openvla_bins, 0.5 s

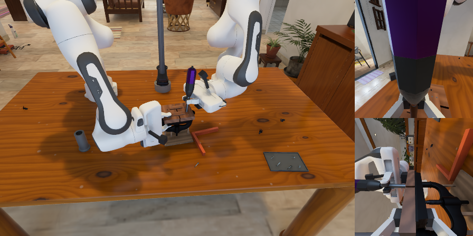R -37 9 841, 88 -28 37, -1 78 62, 34. L 40 -73 826, -88 28 -37, -47 -54 70, 11. Camera 669, 1 -78 -63

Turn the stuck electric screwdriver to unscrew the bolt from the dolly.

128 128 128 128 128 128 0 128 128 128 129 126 127 95
